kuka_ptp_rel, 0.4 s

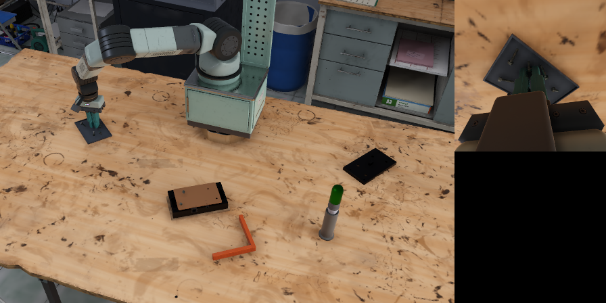R joints 36 75 -48 101 79 47 44, 159 -481 15, 0 0 -100, -16 99 0, 8. Camera 1398 423 1161, -72 -21 -66, -30 95 3

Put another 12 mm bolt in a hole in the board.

PTP_REL {A1 -0.67, A2 -1.74, A3 -0.44, A4 1.49, A5 -0.65, A6 0.31, A7 -0.59}
GRIP(0.1)
